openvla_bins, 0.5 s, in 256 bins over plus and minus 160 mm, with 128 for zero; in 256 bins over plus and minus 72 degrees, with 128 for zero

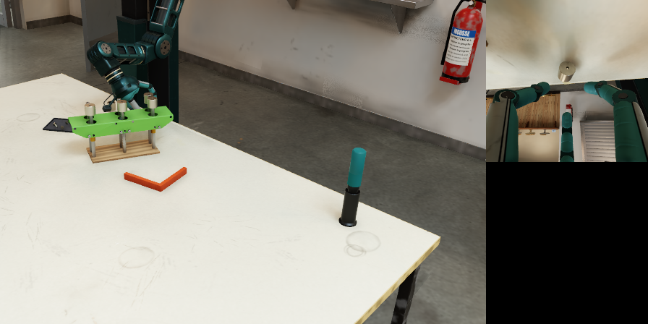R -338 -190 1930, 47 47 75, -26 -73 63, 64, tips 0 -40 152, 35 20 153, -35 20 153. Base. Camera 1572, 5 -89 -46

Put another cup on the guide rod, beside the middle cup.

127 136 132 140 154 118 110 128 128 128 128 128 128 128 128 128 128 128 128
